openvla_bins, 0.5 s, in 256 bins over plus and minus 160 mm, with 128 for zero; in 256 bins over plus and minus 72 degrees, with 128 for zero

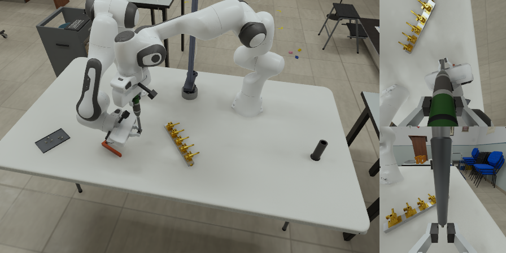R -238 26 1251, 96 28 3, -19 71 -68, 12. L -225 -110 1109, -2 70 72, -48 62 -62, 31. Camera 1075, 2 -70 -72

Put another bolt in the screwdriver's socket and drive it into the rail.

111 125 130 128 127 129 37 128 128 128 128 128 128 1
